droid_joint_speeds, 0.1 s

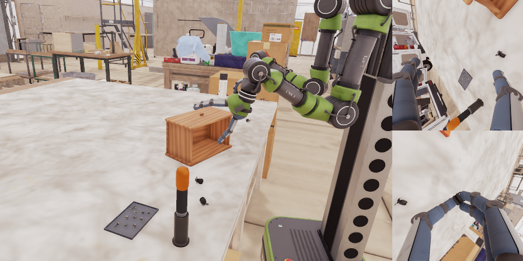R joints 30 -6 122 -6 -110 -16, 453 -438 197, 64 -28 -71, 71 -13 69, 4, tips 0 -11 144, 12 12 147, -12 10 146. L joints 15 1 119 4 -107 -13, 570 312 245, 81 0 -59, -59 0 -81, 126, tips 0 75 145, 12 -74 147, -12 -74 147. Torso joints 688. Base. Camera 523 1237 565, 9 -93 -35, -99 -11 4

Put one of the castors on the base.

[-0.36, 0.02, 0.15, 0.70, 0.00, 1.22, 1.00, 0.000, 0.000, 0.000, 0.000, 0.000, 0.000, 0.000, 0.000, 0.000, 0.00, 0.00, 0.00, 0.00, 0.00, 0.00, 0.00, 0.000, 0.000, 0.000, 0.000, 0.000, 0.000, 0.000, 0.000, 0.000, 0.000, 0.000, 0.000, 0.00]
